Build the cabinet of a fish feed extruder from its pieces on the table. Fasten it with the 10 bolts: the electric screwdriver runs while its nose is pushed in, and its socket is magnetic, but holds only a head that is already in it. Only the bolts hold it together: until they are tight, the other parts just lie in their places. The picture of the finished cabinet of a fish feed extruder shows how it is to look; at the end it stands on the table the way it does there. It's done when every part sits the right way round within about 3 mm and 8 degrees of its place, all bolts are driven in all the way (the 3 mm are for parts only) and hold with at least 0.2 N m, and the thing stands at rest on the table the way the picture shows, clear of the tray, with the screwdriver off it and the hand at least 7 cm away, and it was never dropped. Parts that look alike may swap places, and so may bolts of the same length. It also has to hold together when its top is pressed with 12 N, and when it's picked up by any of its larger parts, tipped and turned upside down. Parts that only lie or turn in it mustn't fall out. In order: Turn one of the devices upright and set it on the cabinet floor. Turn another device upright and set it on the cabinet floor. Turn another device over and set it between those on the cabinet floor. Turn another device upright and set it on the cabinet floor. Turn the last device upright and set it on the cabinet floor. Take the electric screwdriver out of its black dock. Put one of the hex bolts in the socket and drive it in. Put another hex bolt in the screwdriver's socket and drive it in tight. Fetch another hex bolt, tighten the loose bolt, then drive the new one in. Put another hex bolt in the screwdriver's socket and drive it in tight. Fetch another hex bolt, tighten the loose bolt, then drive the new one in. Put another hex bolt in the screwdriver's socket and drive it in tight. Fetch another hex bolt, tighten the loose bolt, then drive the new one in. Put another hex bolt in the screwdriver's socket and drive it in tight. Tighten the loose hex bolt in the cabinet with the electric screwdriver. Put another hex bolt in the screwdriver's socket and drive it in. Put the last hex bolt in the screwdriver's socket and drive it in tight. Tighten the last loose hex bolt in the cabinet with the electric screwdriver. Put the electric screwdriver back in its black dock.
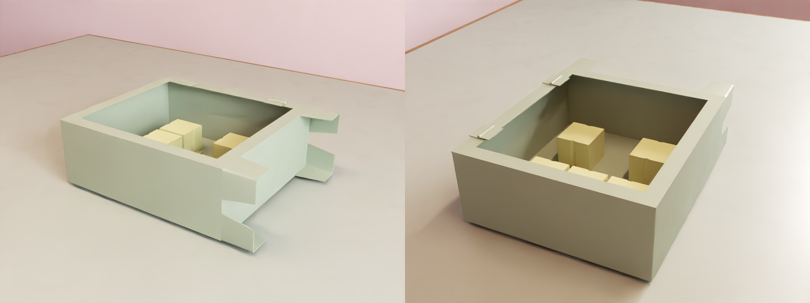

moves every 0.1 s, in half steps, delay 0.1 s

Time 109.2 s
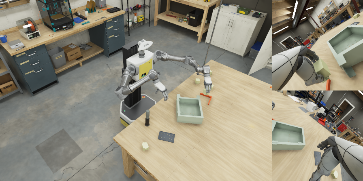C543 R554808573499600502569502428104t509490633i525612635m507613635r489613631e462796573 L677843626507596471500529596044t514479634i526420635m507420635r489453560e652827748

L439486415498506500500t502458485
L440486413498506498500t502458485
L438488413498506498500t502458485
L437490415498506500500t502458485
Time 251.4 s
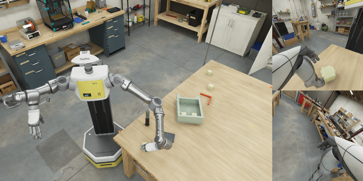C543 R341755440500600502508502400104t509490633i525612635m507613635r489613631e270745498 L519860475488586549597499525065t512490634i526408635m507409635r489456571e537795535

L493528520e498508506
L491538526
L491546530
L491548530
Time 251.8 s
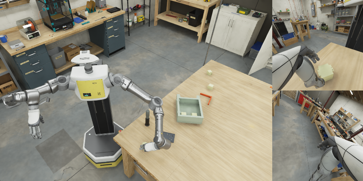C543 R341755440500600502508502400104t509490633i525612635m507613635r489613631e270745498 L518866479488586549597499525065t512490634i526408635m507409635r489456571e538797538

L493542526
L493536522
L495524516
L496510510
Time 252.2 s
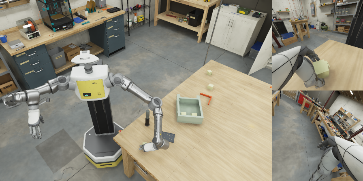C543 R341755440500600502508502400104t509490633i525612635m507613635r489613631e270745498 L516875484488586549597499525065t512490634i526408635m507409635r489456571e537801541

L498502504
hold
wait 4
Lt500498500i500502500m500502500
Lt501495500i500505500m500505500
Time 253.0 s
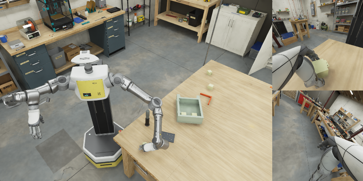C543 R341755440500600502508502400104t509490633i525612635m507613635r489613631e270745498 L516876484488587549597499525065t512489634i526408635m507409635r489456571e537802542

Lt501492500i500508500m500508500
Lt502490500i500510500m500510500
Lt502490500i500510500m500511500
Lt502490500i500511500m500501500
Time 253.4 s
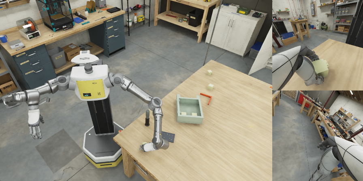C543 R341755440500600502508502400104t509490633i525612635m507613635r489613631e270745498 L516876484488587549597499525046t513481634i526418635m507418636r489456571e537802542

Lt500489498i499505499m499506498r500500499
Lt502473493i498512497m499513495r500500497
Lt504459485i497520494m499521492
Lt504460486r500500497
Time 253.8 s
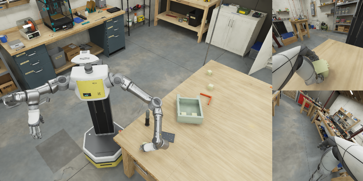C543 R341755440500600502508502400104t509490633i525612635m507613635r489613631e270745498 L516876484488587549597499525043t514479634i526420635m507420635r489456569e537802542

Lt504459485i498523494m499523492r500500497
Lt504459485r500500497
Lt504459485r500500497
Lt504459485r500499497
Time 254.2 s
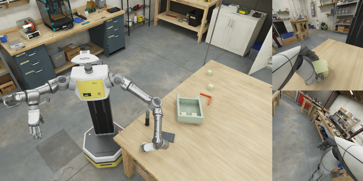C543 R341755440500600502508502400104t509490633i525612635m507613635r489613631e270745498 L516876484488587549597499525042t514478634i526420635m506420635r489456566e537802542

Lt504458484r500499497
Lt504458484r500499497
Lt504458484
Lt504459485r500499498
Lt504459485
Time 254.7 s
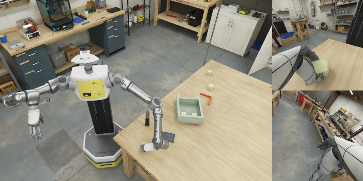C543 R341755440500600502508502400104t509490633i525612635m507613635r489613631e270745498 L516876484488587549597499525042t514478634i526420635m506420635r489455561e537802542

Lt504459485r500499499
Lt503458485m500522493
Lt503458485
Lt503459485
Lt503459485m499522492
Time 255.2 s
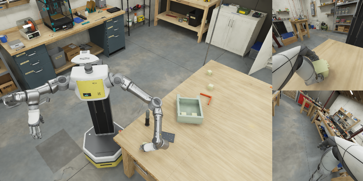C543 R342755440500600502508502400104t509490633i525612635m507613635r489613631e270745498 L516876484488587549597499525042t514478634i526420635m508420636r489454560e537802542

L500496504t503459485
L502488504t503459485
L510480508502498494500t503459485
L529474521509494484500t503459485i497522494
L551472536515488475500t503459485
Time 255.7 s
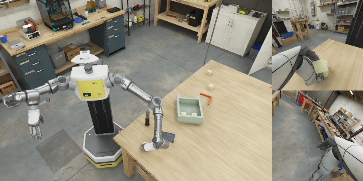C543 R342755440500600502508502400104t509490633i525612635m507613635r489613631e270745498 L517874485489586549597498526042t514478634i526420635m508420636r489454560e538801543

L570474549519484465500t503459485
L582476557522482459500t503459485
L586476558522480455500t503459485e527448529
L584476557520480455500t503459485
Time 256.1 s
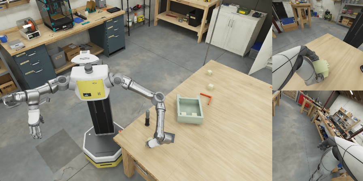C543 R342755440500600502508502400104t509490633i525612635m507613635r489613631e270745498 L531869494503580559590472533042t514478634i526420635m508420636r489454560e544792550

L584478557518482455500t503459485
L584480559516482453500t503459485
L584478557516482453500t503459485
L584476557514482453500t503459485
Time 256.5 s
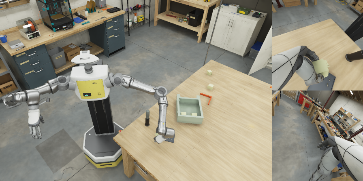C543 R342755440500600502508502400104t509490633i525612635m507613635r489613631e270745498 L549865506518568571570440539042t514478634i526420635m508420636r489454560e549782557

L584478555512482450500t503459485
L584478555510484448500t503459485
L582478555508486448500t503459485
L584478557506486446500t503459485
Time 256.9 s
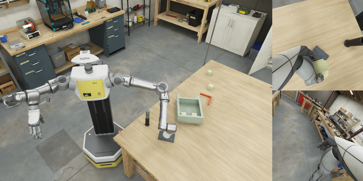C543 R342755440500600502508502400104t509490633i525612635m507613635r489613631e270745498 L567861517530553580539417540042t514478634i526420635m508420636r489454560e551775563

L588476558504488444500t503459485
L592474558502490442500t503459485
L590472556498492440500t503459485
L586472552496494440500t503459485
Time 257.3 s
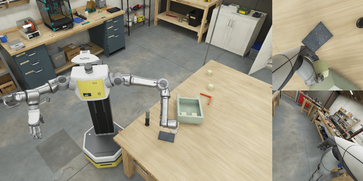C543 R342755440500600502508502400104t509490633i525612635m507613635r489613631e270745498 L586856529539536585501408539042t514478634i526420635m508420636r489454560e553770569

L584470548495498438500t503459485
L580470543493502438500t503459485
L574468539489508437500t503459485
L567472535486512439500t503459485
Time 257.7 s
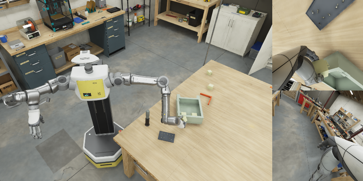C543 R342755440500600502508502400104t509490633i525612635m507613635r489613631e270745498 L604851538548521585461418542042t514478634i526420635m508420636r489454560e553767575

L559478528484518441500t503459485e499502520
Re502502496 L551486520482522443500t503459485
L542494512478530447500t503459485
L530506505478536451500t503459485
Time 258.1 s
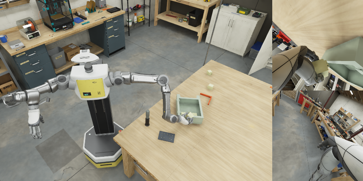C543 R342754440500600502508502400104t509490633i525612635m507613635r489613631e270744498 L619846544563507578437446556042t514478634i526420635m508420636r489454560e553766580

L522502499478540455500t503459485
L508508494480546463500t503459485
L494508490479552469500t503459485i498522494
L481508487481556477500t503459485e499510518
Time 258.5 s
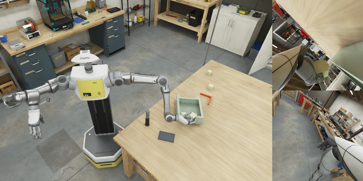C543 R342755440500600502508502400104t509490633i525612635m507613635r489613631e270745498 L625847542582496558443476579042t514478634i526420635m508420636r489454560e553772585

L466508489483558485500t503459485
L456504492486560493500t503459485m498522492
L444504498490562502500t503459485
L436504505494562508500t503459485
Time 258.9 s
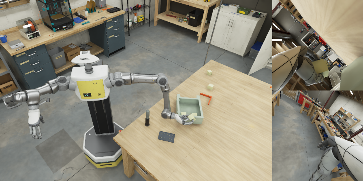C543 R342755440500600502508502400104t509490633i525612635m507613635r489613631e271746497 L622849538596491527472492596042t514478634i526421635m508420636r489454560e553771589

L427502515497560516500t503459485
L423498523501558522500t503459485
L415496535507556526500t503459485
L412496546511552530500t503459485
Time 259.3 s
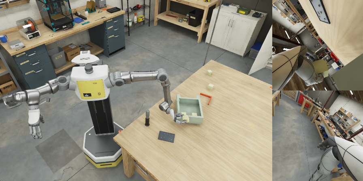C543 R342755440500600502508502400104t509490633i525612635m507613635r489613631e271746497 L606851538598502480520496598042t514478634i526421635m507420636r489454560e553762593

L412498558515546533500t503459485
L415504565519540533500t503459485
L423522567519534533500t502459485
L433540567519530531500t502459485
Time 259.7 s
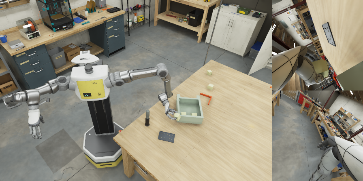C543 R342755440500600502508502400104t509490633i525612635m507613635r489613631e271746497 L587852548583526451552495585042t514478634i526421635m507420636r489454560e551749594

L441554568519526529500t502459485
L445558570521522527500t502459485
L447560572521520525500t502459485
L449558568521518523500t502459485
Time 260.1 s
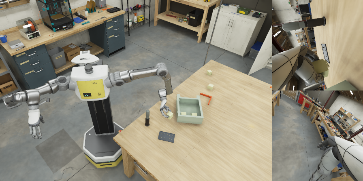C543 R342755440500600502508502400104t509490633i525612635m507613635r489613631e271746497 L573862562565550442568497573041t514478634i526421635m507420636r489454560e551751595

L460554554517514519500t502459485
L470550539513508513500t502459485
L483540521508504506500t502459485
L494526508t502459485
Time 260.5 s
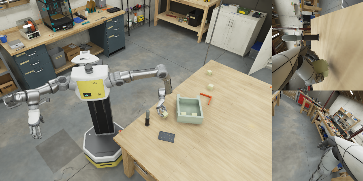C543 R342755440500600502508502400104t509490633i525612635m507613635r489613631e271746497 L564874573551564443575498566041t514478634i526421635m507420636r489454560e552757598

L496514502t502459485
L498506502t502459485
Lt502458485
Lt502458485
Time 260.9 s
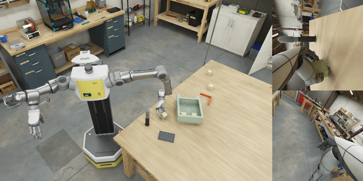C543 R342755440500600502508502400104t509490633i525612635m507613635r489613631e271746497 L564878574550565443576498565041t514478634i526421635m507421635r489454560e552760598

Lt502458485
Lt502458485
Lt502458485
Lt502458485
Lt502458485
Lt502458485
Lt502458485
Lt502458485
Lt502458485
Lt502458485
Lt502458485
Lt502458485
Lt502458485
Lt502458485
Lt501458485
Lt501458485
Lt501458485
Lt501458485
Lt501458485
Lt501458485
Lt501458485
Lt501458485
Lt501458485
Lt501458485
Lt501458485
Lt501458485
Lt501458485
Lt501458485
Lt501458485
Lt501458485
Lt501458485
Lt501458485
Lt500458485
Lt500458485
Lt500458485
Lt500458485
Lt500458485
Lt500458485
Lt500458485
Lt500458485
Lt500458485
Lt500458485
Lt500458485
Lt500458485
Lt500458485
Lt500458485m500521493
Lt500458485
Lt500458485m499521493
Lt500458485
Lt500458485i498521495
Lt500458485
Lt500458485
Lt499459485
Lt499459485
Lt499459485
Lt499459485
Lt499459485
Lt499459485
Lt499459485
Lt499459485m499520493
Lt499459485
Lt499459485
Lt499459485
Lt499459485
Lt499459485
Lt499459485
Lt499459484
Lt499459484
Lt499459484
Lt499458485
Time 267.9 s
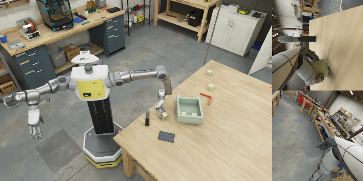C543 R341755440500600502508502400104t509490633i525612635m507613635r489613631e271746497 L564878574550565443576498565041t514478634i526421635m507421635r489454560e552760598

Lt499458485
Lt499458485
Lt499458485
Lt499458485
Lt499458485
Lt499458485
Lt499458484
Lt499458484
Lt499458485
Lt499458485
Lt499458484
Lt499458484
Lt499458484
Lt499458484
Lt499458485
Lt498458485m500521493
Lt498458484
Lt498458484
Lt498458485
Lt498458485
Lt498458485
Lt498459485
Lt498459485m498520494
Lt498459485
Lt499459485m499520493
Lt499459485
Lt498459485
Lt498459485
Lt498460486i497520495m499519494
